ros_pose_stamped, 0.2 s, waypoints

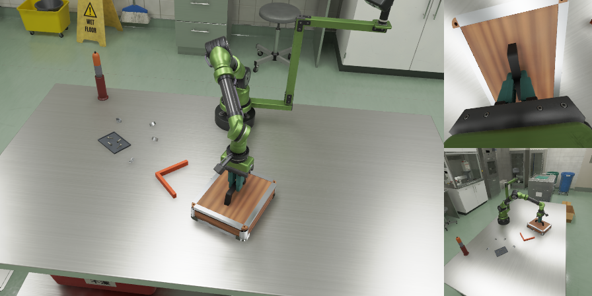R 487 42 97, -1 1 -100, -38 -92 0, 15. Camera 1494 81 1092, -76 -7 -64, -11 99 3
pose: {position: {x: 0.4872, y: 0.0422, z: 0.0970}, orientation: {x: -0.981, y: 0.196, z: 0.003, w: 0.002}}
gripper: {position: 0.0154}

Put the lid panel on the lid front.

pose: {position: {x: 0.4866, y: 0.0418, z: 0.0972}, orientation: {x: -0.981, y: 0.196, z: 0.003, w: 0.002}}
gripper: {position: 0.0000}
